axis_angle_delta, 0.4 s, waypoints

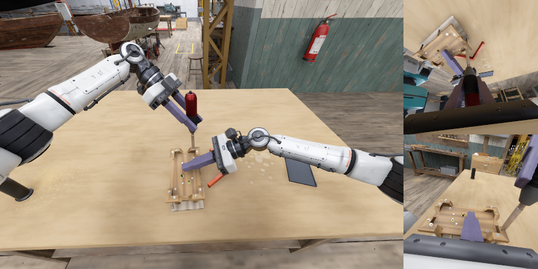R 445 42 847, -5 89 -46, 100 5 0, 0. L 525 5 979, -28 -66 -69, 92 -38 0, 36. Base. Camera 152 -3 1276, 73 -2 -68, -3 -100 0

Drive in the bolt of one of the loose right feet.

right position: -0.1 -0.1 -0.6; rotation: -0.93 0.36 0.12 0.7
left position: 0.4 0.0 -0.2; rotation: -0.01 0.02 1.00 15.6; gripper: 0.0
base: 0.0 0.0 0.0
